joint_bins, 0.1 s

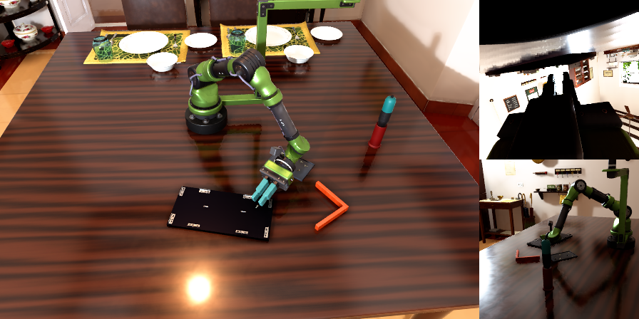R joints -30 55 17 99 -121 100 -59, 458 156 44, 66 -67 -34, 71 70 0, 16. Camera 1111 41 865, -71 6 -70, 9 100 0

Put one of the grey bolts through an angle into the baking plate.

128 129 128 128 127 128 129 30
